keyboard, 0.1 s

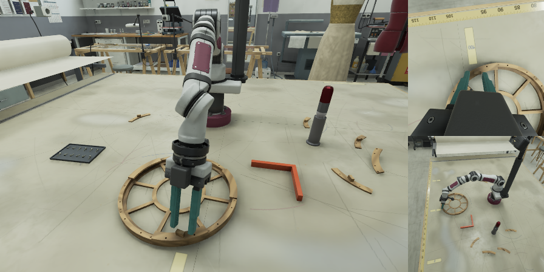R -46 369 288, -12 95 -29, -92 1 40, 30. Camera 418, 0 49 87, 100 1 0

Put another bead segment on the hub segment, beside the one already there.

> d17 r7 w6 e2 l1
